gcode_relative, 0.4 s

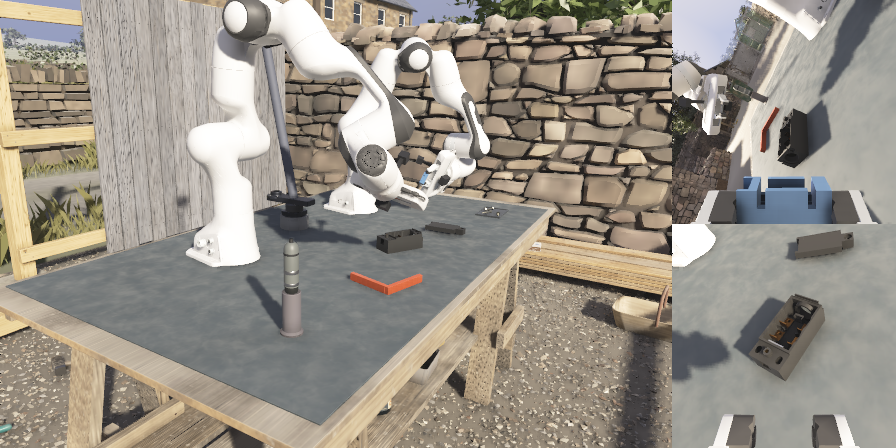R 466 -172 201, -22 85 -47, 96 11 -24, 28. L 331 373 164, -24 -97 -7, -44 17 -88, 42. Camera 1057 -1378 490, -52 81 -27, 84 54 2

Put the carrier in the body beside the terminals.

T1 G91 G1 X12.6 Y21.1 Z1.8 A7.9 B5.3 C-0.5 S28.3
T2 G91 G1 X39.6 Y-78.8 Z12.2 A-9.2 B0.3 C4.1 S37.7
